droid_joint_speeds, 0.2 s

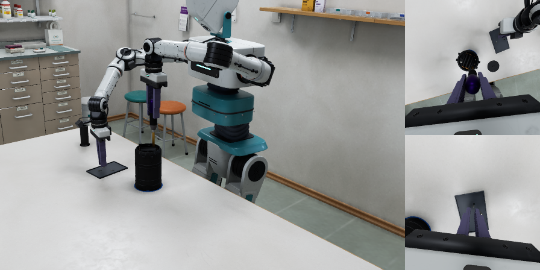R joints 87 19 -120 64 -76 62 46, 546 -155 42, -4 1 -100, -8 -100 -1, 13. L joints 110 21 -97 101 -71 87 -101, 408 41 296, 1 0 -100, 0 -100 0, 35. Torso joints 400. Base. Camera 1179 1447 805, -55 -76 -35, -82 57 4

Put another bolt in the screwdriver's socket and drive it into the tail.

[0.02, 0.00, -0.02, 0.03, -0.04, -0.02, 0.10, 0.90, 0.00, 0.00, 0.00, 0.00, 0.00, 0.00, 0.00, 1.00, 0.000, 0.000, 0.000, 0.00]
